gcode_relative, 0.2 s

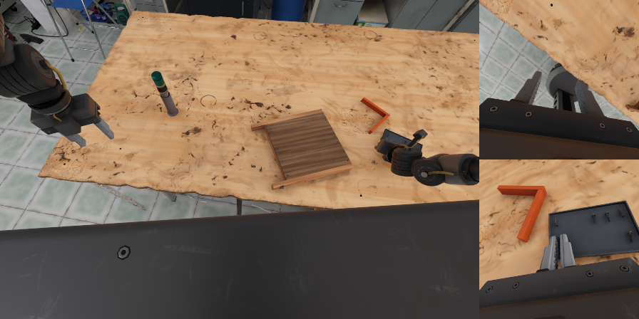R 491 -617 19, 68 -40 -62, -51 -86 0, 6. L 419 350 269, 0 0 -100, 26 -96 0, 60. Base. Camera 112 -4 723, 44 -3 -90, -6 -100 0

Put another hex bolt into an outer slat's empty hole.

T1 G91 G1 X1.3 Y3.0 Z8.4 A0.5 B0.5 C-0.4 S0.0
